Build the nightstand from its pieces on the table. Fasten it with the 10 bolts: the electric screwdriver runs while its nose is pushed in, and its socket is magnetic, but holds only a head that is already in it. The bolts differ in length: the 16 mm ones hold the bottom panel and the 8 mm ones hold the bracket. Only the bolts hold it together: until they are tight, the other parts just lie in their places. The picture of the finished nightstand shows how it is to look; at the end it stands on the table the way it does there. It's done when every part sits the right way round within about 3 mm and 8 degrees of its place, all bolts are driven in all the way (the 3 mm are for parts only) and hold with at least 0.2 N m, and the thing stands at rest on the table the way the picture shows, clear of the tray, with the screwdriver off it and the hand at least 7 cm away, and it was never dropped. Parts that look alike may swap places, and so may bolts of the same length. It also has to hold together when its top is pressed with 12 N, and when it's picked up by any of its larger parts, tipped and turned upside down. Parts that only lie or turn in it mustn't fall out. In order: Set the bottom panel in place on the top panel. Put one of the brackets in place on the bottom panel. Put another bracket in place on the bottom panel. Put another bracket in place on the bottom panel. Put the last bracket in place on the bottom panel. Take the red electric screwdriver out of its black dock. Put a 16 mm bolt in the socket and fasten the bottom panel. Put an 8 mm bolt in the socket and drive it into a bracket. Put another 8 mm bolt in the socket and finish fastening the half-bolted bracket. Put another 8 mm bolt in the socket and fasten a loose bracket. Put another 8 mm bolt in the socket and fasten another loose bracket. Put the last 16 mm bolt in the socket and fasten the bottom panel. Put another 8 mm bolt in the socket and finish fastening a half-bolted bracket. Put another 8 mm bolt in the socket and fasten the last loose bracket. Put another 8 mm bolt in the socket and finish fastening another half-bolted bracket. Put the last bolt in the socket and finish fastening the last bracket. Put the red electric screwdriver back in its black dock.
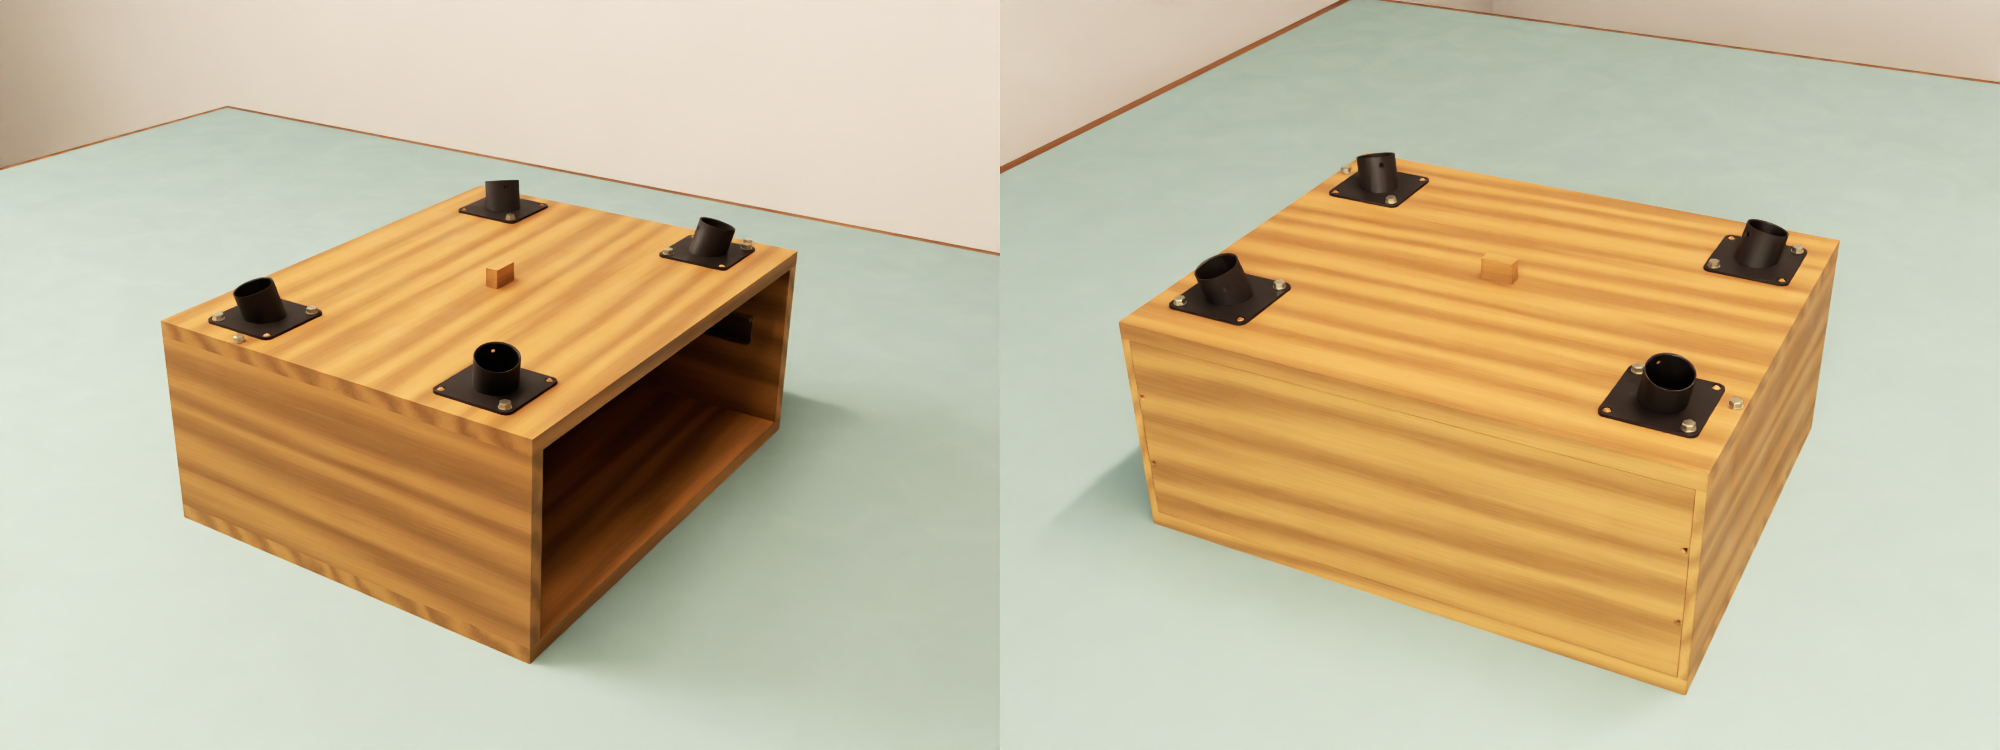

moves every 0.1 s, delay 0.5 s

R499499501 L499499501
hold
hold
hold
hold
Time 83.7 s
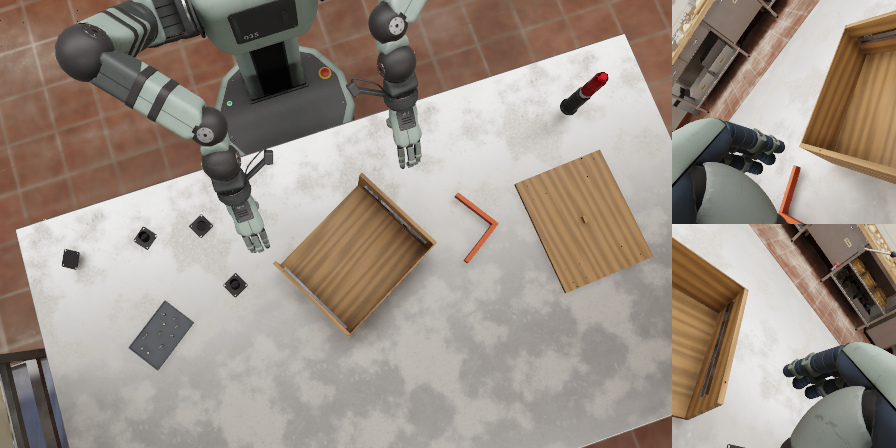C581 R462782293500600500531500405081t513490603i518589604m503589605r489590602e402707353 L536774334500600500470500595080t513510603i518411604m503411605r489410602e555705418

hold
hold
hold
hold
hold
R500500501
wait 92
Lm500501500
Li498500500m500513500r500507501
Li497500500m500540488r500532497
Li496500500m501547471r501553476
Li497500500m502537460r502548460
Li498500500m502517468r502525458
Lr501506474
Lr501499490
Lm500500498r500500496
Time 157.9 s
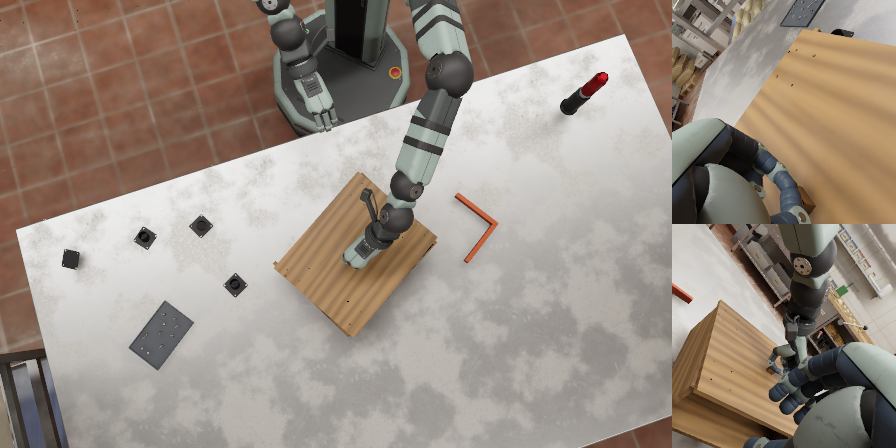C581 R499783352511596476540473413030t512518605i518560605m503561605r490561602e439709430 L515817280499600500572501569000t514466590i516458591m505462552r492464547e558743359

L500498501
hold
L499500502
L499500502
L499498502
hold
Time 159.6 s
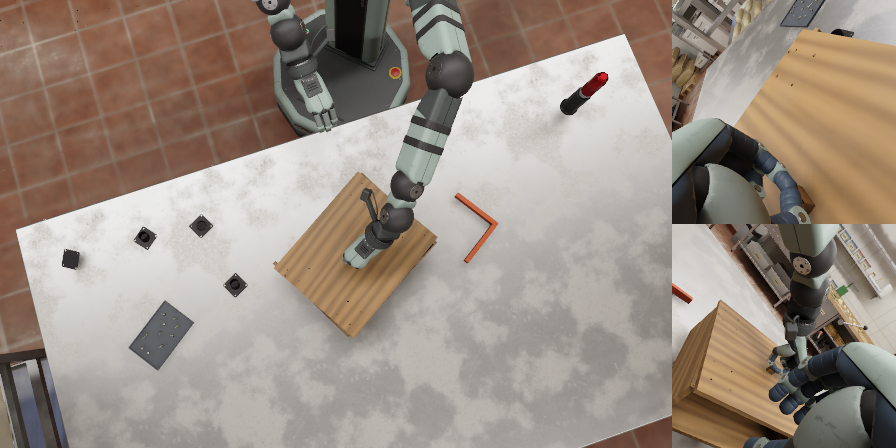C581 R499783352511596476540473413030t512518605i518560605m503561605r490561602e439709430 L515817280499600500572501569000t514466590i516458591m505462552r492464547e558743359

hold
L500498502
hold
L500500502
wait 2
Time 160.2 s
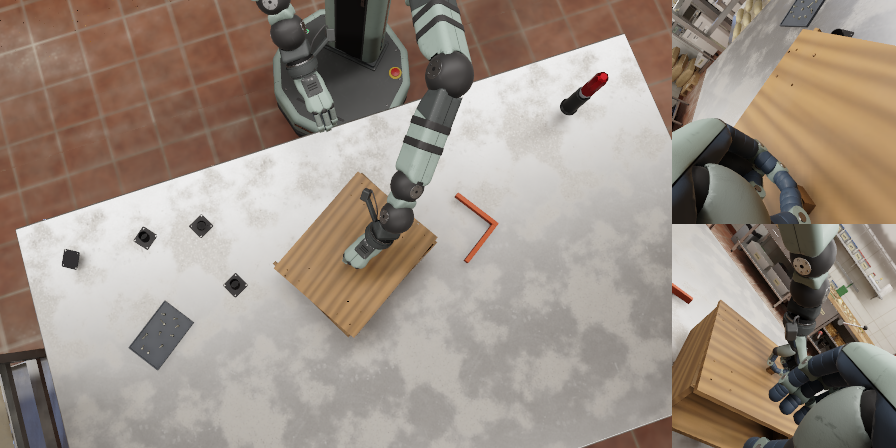C581 R499783352511596476540473413030t512518605i518560605m503561605r490561602e439709430 L515817280499600500572501569000t514466590i516459591m505462552r492464547e558743359

L500498502
hold
L499500501
hold
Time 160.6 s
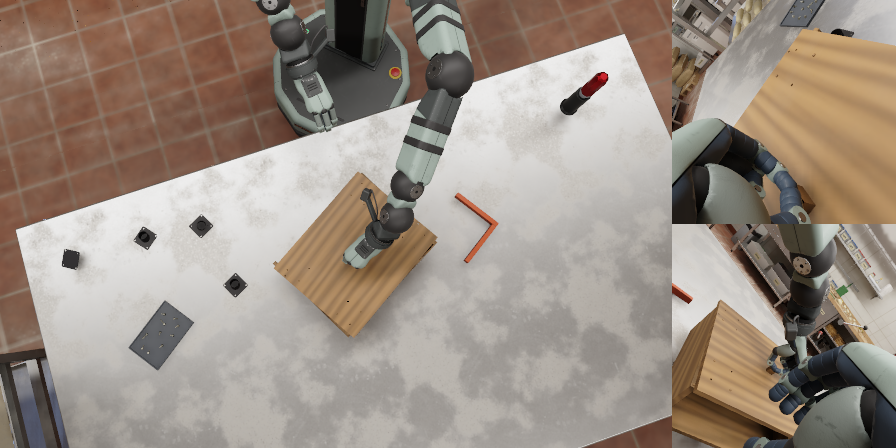C581 R499783352511596476540473413030t512518605i518560605m503561605r490561602e439709430 L515817280499600500572501569000t514466590i516459591m505462552r492464547e558743359

L499498502
hold
L500500501
hold
L500498502
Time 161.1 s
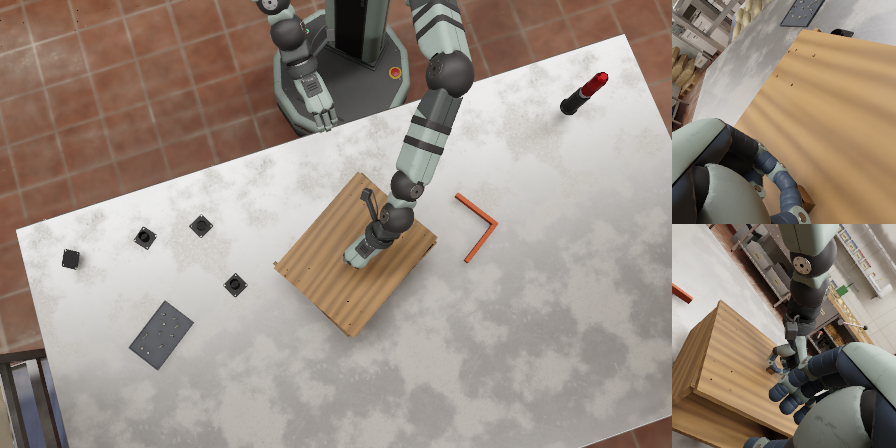C581 R499783352511596476540473413030t512518605i518560605m503561605r490561602e439709430 L515817280499600500572501569000t514466590i516459591m505462552r492464547e558743359

hold
L500500502
L500500502
L500498502
hold
L499500501
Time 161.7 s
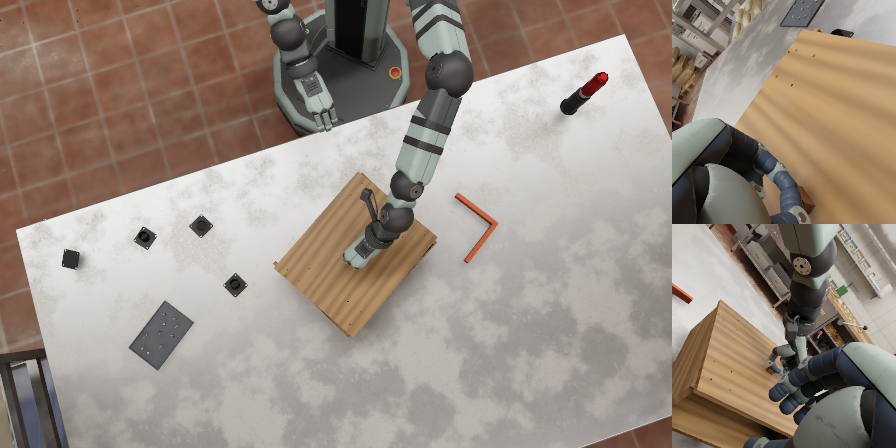C581 R499783352511596476540473413030t512518605i518560605m503561605r490561602e439709430 L515817280499600500573501569000t514466590i516459591m505462552r492464547e558743359

hold
L500498502
L500499502i502508495
Lt501497497i501502497m500500502r500501502
Lt500506500i499490500m500501504r500502505
Lt500513501i498483500m500501508r500501506
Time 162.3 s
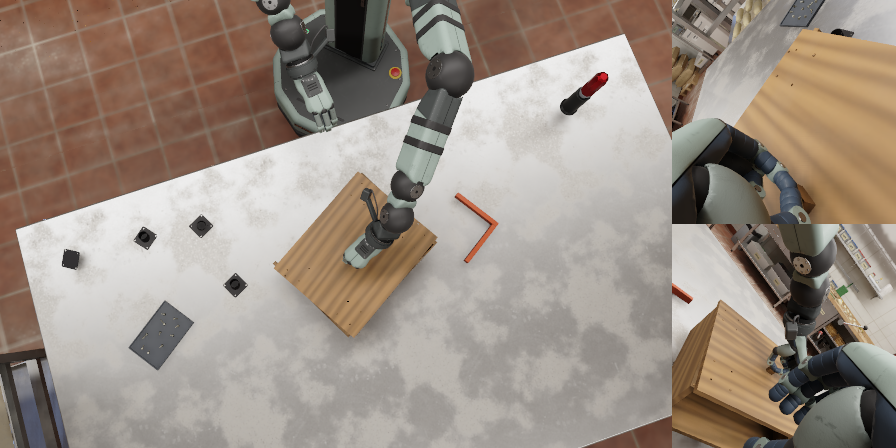C581 R499783352511596476540473413030t512518605i518560605m503561605r490561602e439709430 L515817280499600500572501569000t514466590i516459591m505462552r492464547e558743359

Lt500514502i498484501m500500505r500500506
Lm500500505r500501505
Lt499507501m500500503r500501503
Lt499503499m500500503
Lt500500499
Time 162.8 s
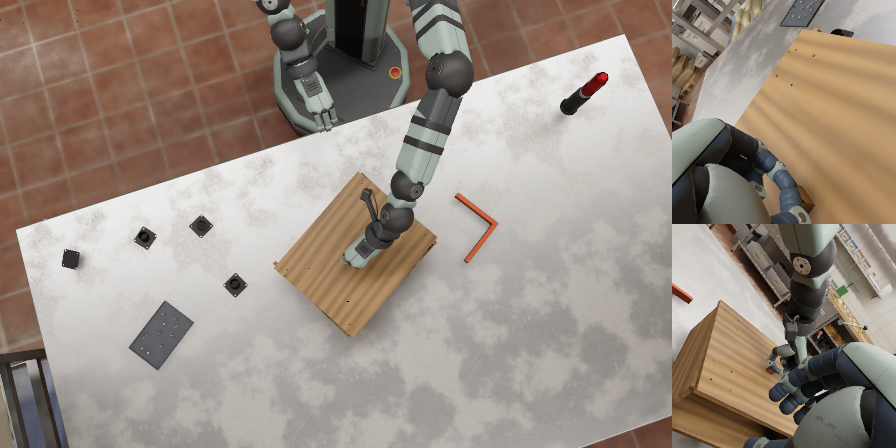C581 R499783352511596476540473413030t512518605i518560605m503561605r490561602e439709430 L515817280499600500572501569000t515467589i517457590m505463554r492465549e558743359

hold
hold
hold
hold
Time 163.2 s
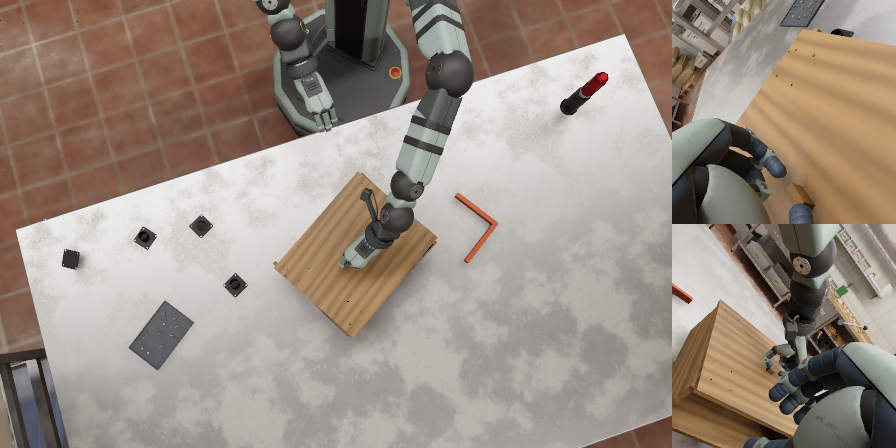C581 R499783352511596476540473413030t512518605i518560605m503561605r490561602e439709430 L515817280499600500572501569015t514480591i515441591m505463561r492466555e558743359

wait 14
L500500502499499500500
L500501502499497500500
L501503503499494500500
L501503503498493501500
L501502503498495501500
L501500502499497500500
L500499502500499500500
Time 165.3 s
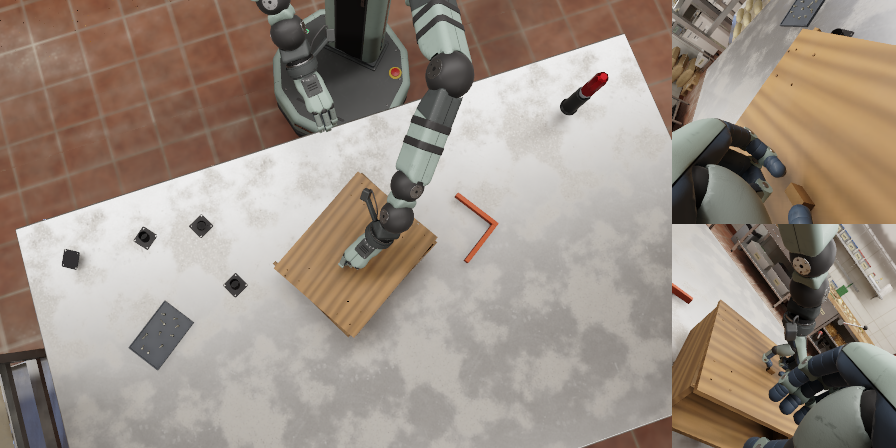C581 R499783352511596476540473413030t512518605i518560605m503561605r490561602e439709430 L515818280499600500572501569015t514480590i515441591m505463562r492466556e559743359

L499499502
hold
hold
hold
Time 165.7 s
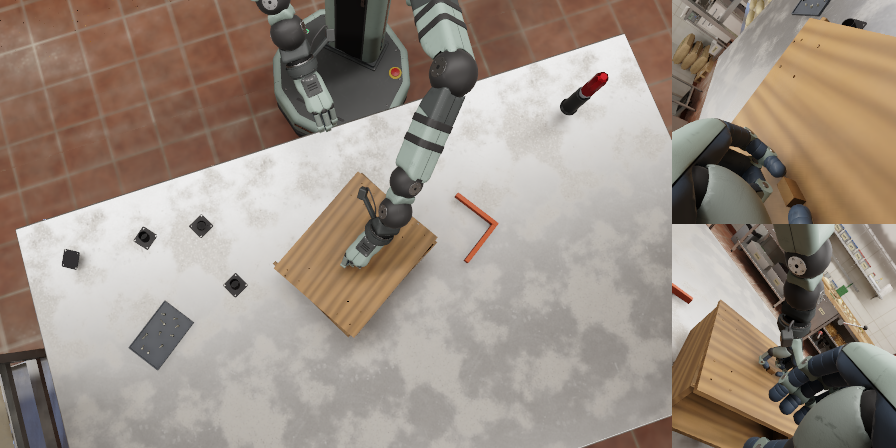C581 R499783352511596476540473413030t512518605i518560605m503561605r490561602e439709430 L515819280498600497566503575015t514480590i515441591m505463562r492466556e560742359

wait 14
L500500502
hold
hold
hold
hold
hold
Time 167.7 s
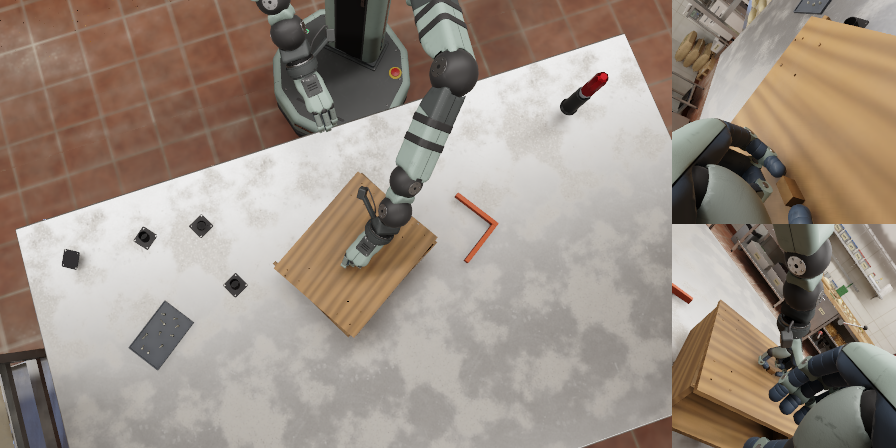C581 R499783352511596476540473413030t512518605i518560605m503561605r490561602e439709430 L515819280498600497566503575015t514480590i515441591m505463562r492466556e560742359

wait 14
Lt500498500i500502500
Lt500495500i500505500
hold
Li500505500
Li500505500
Lt500499500i500500501
Lt500498500i500499500
Lt500497500
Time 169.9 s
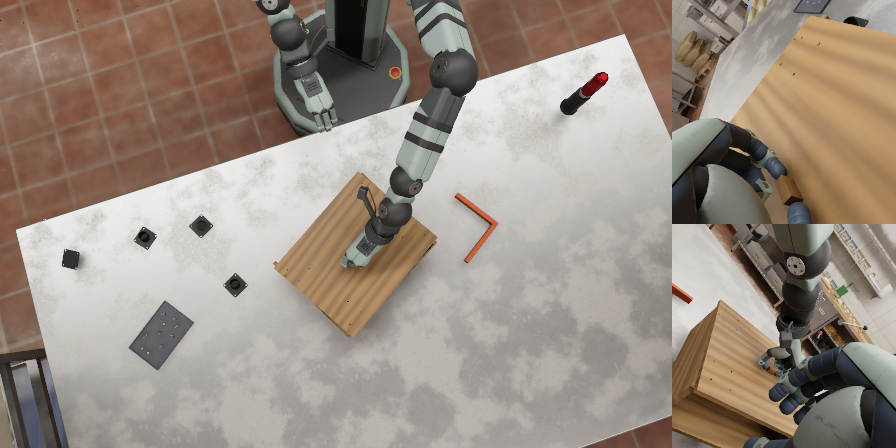C581 R499783352511596476540473413030t512518605i518560605m503561605r490561602e439709430 L515820280498600497566503575011t514477590i514444591m505463562r492466556e560742359

Lt500497500
Lt500497500
Lt500500499i500503499
Lt501496497i501507497m500500498r500500498
Lt501492495i502510495m500500497
Lr500500497
Lt501491496i502509496m500500497
Lm500500497r500500498
Lr500500498
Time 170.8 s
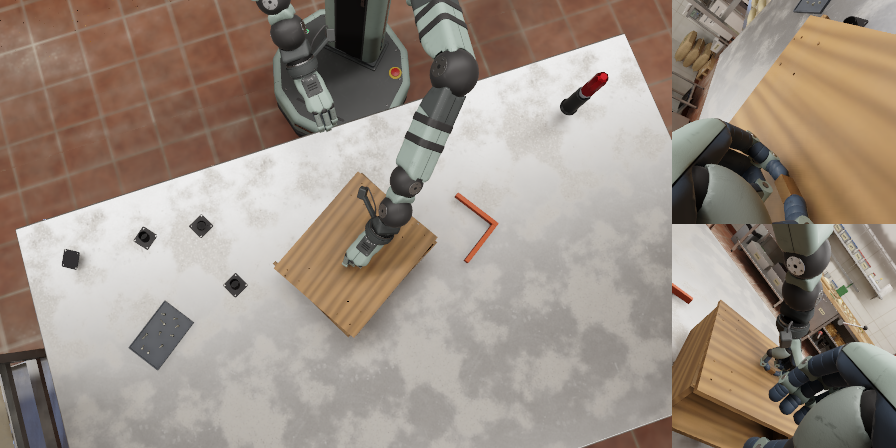C581 R499783352511596476540473413030t512518605i518560605m503561605r490561602e439709430 L515820280498600498566503575006t514473590i515446592m506463562r492466555e560742359

L499498502m500500497r500500498
Li501510495r500500498
L499497502500501500500t501491496m500500498r500500498
L500497502500502500500i501509496m500500498r500500498
L500497501t501491496m500500498r500499498
L500496501500501500500
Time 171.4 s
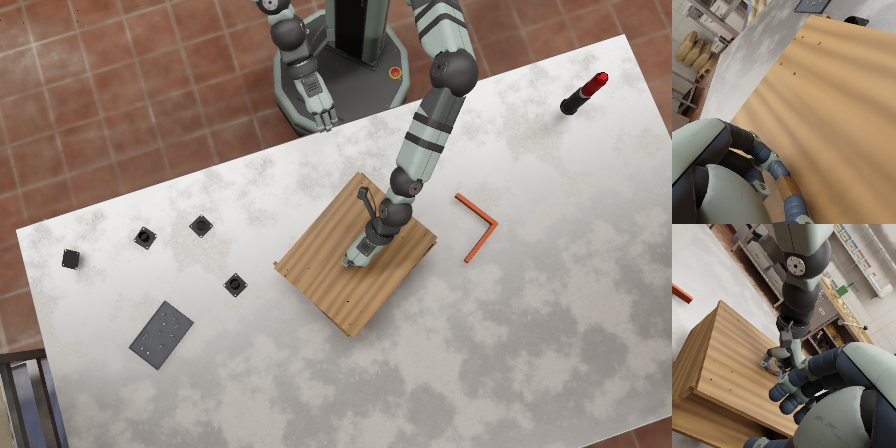C581 R499783352511596476540473413030t512518605i518560605m503561605r490561602e439709430 L516820280498600497565503576005t515473590i515447592m506463557r492466552e560742359

L500495502499502500500t501490495i502509495m500499498r500499499
L499495502499502500500m500499499r500499499
L499495502i502510495
L499494502500501500500t500490495r500499499
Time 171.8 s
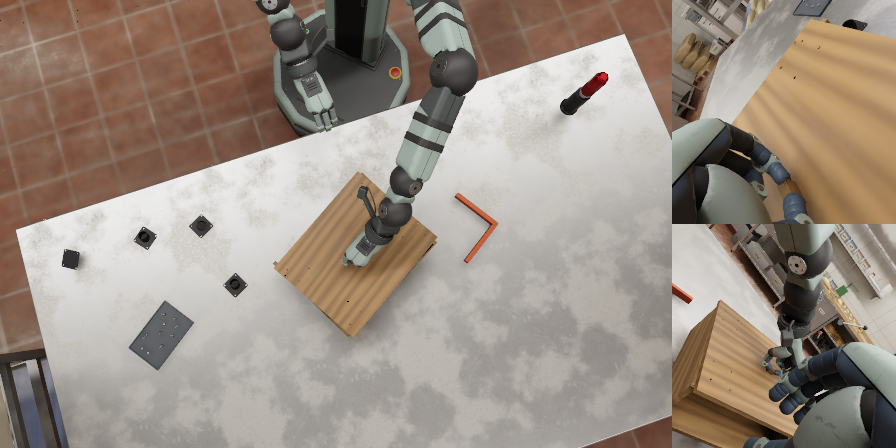C581 R499783352511596476540473413030t512518605i518560605m503561605r490561602e439709430 L515819280498600498567503574003t515472590i515449591m506463555r492466549e560742359

hold
L499496502500501500500
L499495502
hold
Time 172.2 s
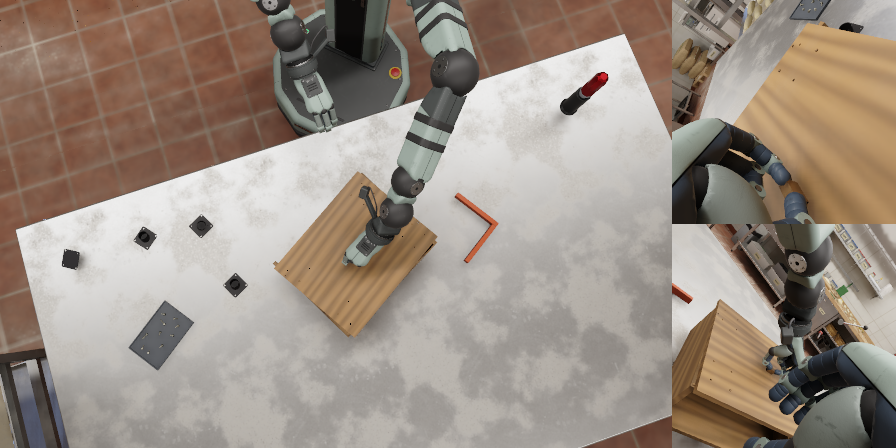C581 R499783352511596476540473413030t512518605i518560605m503561605r490561602e439709430 L515818280498600497568503573003t516472590i515449591m506462553r492465548e561742359

hold
hold
hold
hold
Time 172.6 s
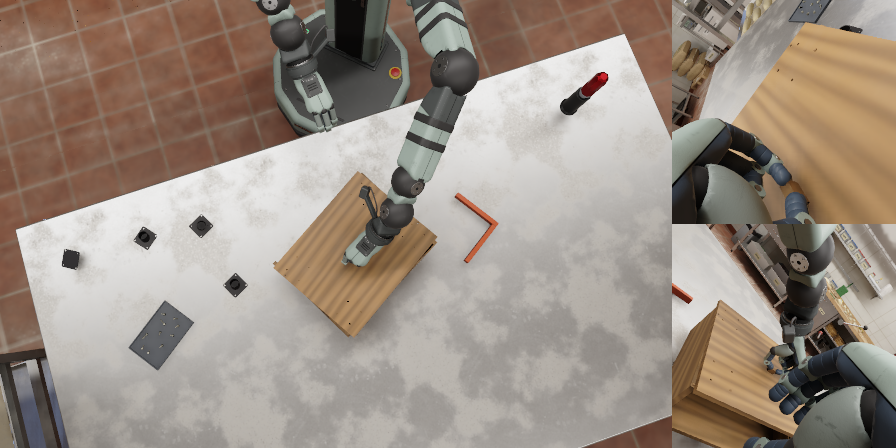C581 R499783352511596476540473413030t512518605i518560605m503561605r490561602e439709430 L515818280498600498569503572003t516472591i515449592m506462553r492464547e560742359

hold
hold
hold
hold
hold
Lt500489494
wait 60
L500499502t499491495i501508496
Lt500497498i501503498
Lt500501500i500499500
hold
Lt500502500i500498500m500500501r500501501
Lt499505500i499495500m500501505r500501504
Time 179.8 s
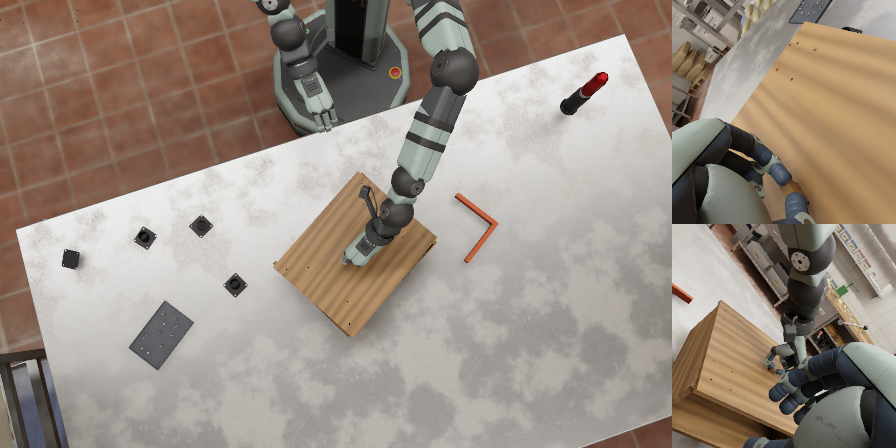C581 R499783352511596476540473413030t512518605i518560605m503561605r490561602e439709430 L515817280498600498569503572003t516472591i515450592m506462553r492464547e560741359

L500500501t499508501i499493500m500500505
Lm500500505r500501505
Lt499504500m500500505r500501505
hold
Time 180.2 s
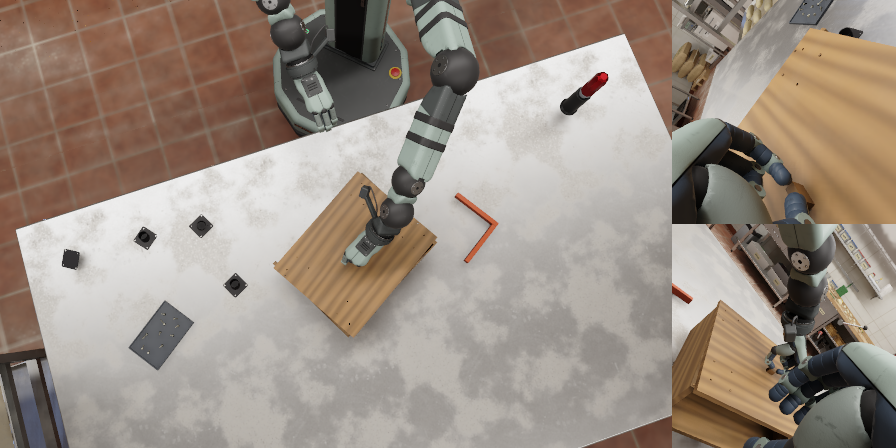C581 R499783352511596476540473413030t512518605i518560605m503561605r490561602e439709430 L515817280498600498569503572004t515472591i515449592m506462553r492464547e560741359

Lm500501503
Lr500500501
Lr500500501
hold
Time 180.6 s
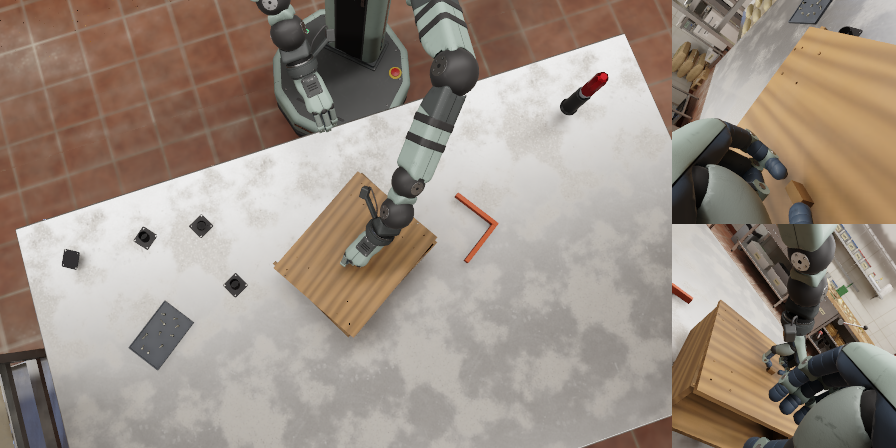C581 R499783352511596476540473413030t512518605i518560605m503561605r490561602e439710430 L515817280498600498569503572013t515479591i514443592m506462558r492465551e560742359

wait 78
L500501502499499500500
L500505502499496500500
L501505501500495500500
hold
hold
L499499502
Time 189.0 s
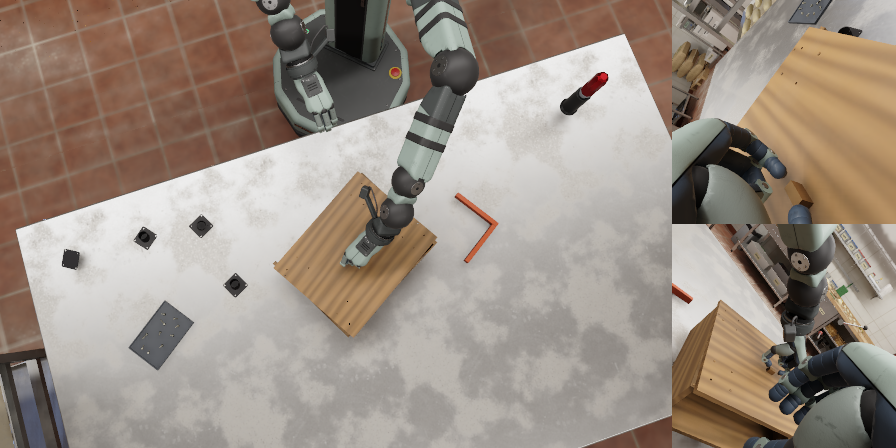C581 R499783352511596476540473413030t512518605i518560605m503561605r490561602e439709430 L515817280498600498569503572014t514480591i514442592m506463562r492466555e560742359

hold
hold
hold
hold
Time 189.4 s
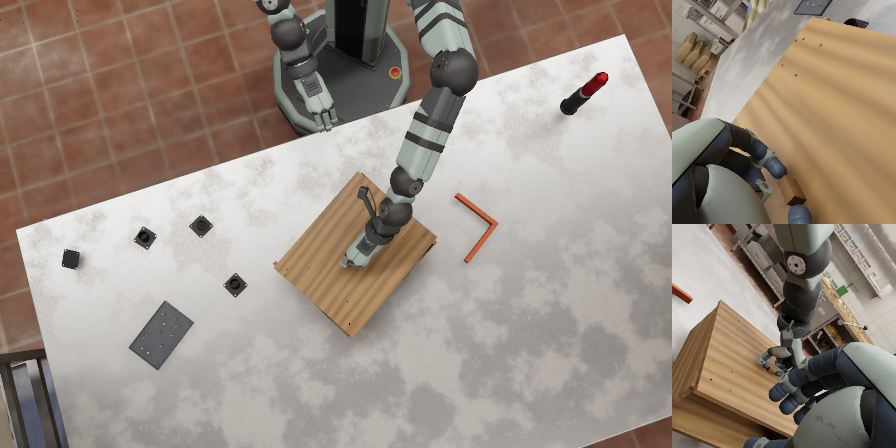C581 R499783352511596476540473413030t512518605i518560605m503561605r490561602e439709430 L515819280498600497566503575014t514480591i514442592m506463562r492466555e560742359

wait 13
L500500502
hold
L500500501
hold
hold
hold
hold
hold
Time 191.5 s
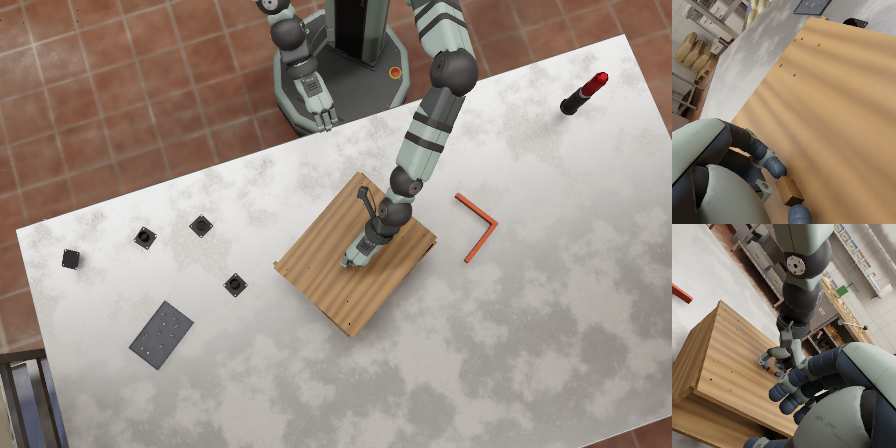C581 R499783352511596476540473413030t512518605i518560605m503561605r490561602e439709430 L515819280498600497566503575014t514480591i514442592m506463562r492466555e560742359

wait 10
Lt500499500i500501500
Lt500496500i500505500
Lt501495500
Li501505500
Li501505500
Lt500498500i500501500
Lt500499500
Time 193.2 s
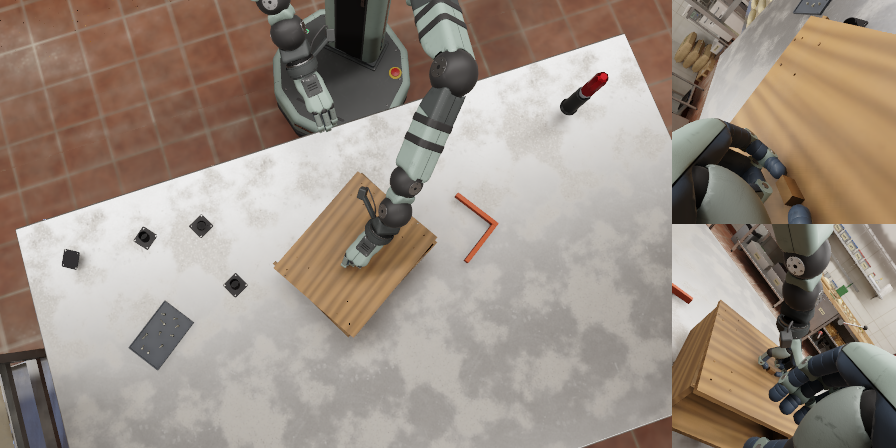C581 R499783352511596476540473413030t512518605i518560605m503561605r490561602e439709430 L515820280498600497566503575014t514479591i514442592m506463562r492466555e560742359

Lt500500499i501504498
L500499502t500495497i501509496m500500498r500500498
Lt501492495i502512494m500500497
Lt501491496r500500497
Lm500500497
Lm500500497r500500498
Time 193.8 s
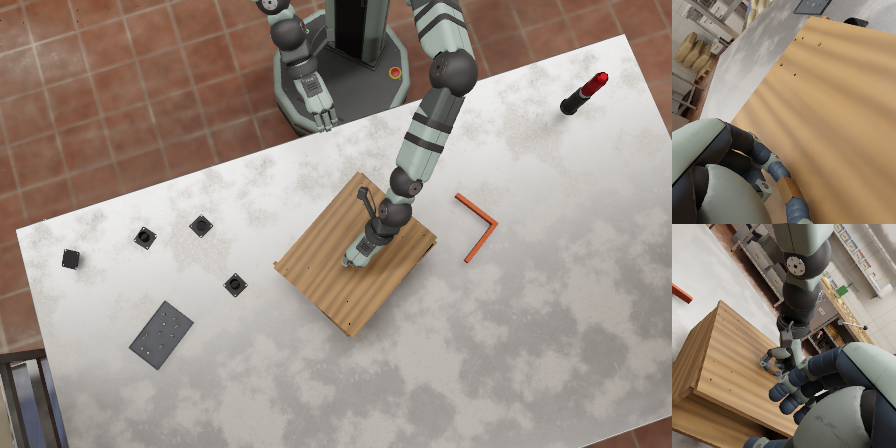C581 R499783352511596476540473413030t512518605i518560605m503561605r490561602e439709430 L515820280498600498566503575006t515474591i515447592m506463562r492466555e560742359

Lr500500498
Lm500500497r500500498
Lr500500498
Lm500500498r500500498
Lm500500498r500500498
